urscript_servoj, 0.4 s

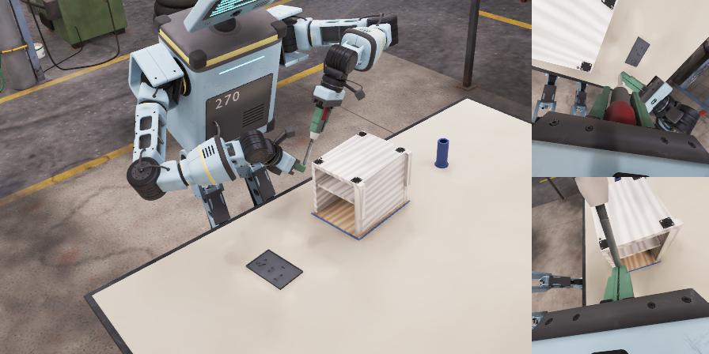R joints 75 38 -63 110 -90 62 -29, 438 -27 242, -1 73 -69, 100 0 0, 1. L joints 114 36 -86 107 -73 70 91, 440 44 351, -1 -47 -88, 35 -83 44, 36. Torso joints 476. Base. Camera 1652 -916 1272, -69 44 -57, 59 80 -10
servoj([1.3140, 0.6650, -1.0970, 1.9255, -1.5641, 1.0840, -0.5102]) # right
rq_move(253) # right
servoj([1.9948, 0.6249, -1.4950, 1.8761, -1.2661, 1.2147, 1.5934]) # left
rq_move(172) # left
set_torso([0.476])
set_base([0.000, 0.000, 0.0000])

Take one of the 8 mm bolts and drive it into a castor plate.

servoj([1.3118, 0.6648, -1.0977, 1.9247, -1.5650, 1.0826, -0.5121]) # right
rq_move(228) # right
servoj([1.9965, 0.6247, -1.4948, 1.8752, -1.2646, 1.2172, 1.5928]) # left
rq_move(195) # left
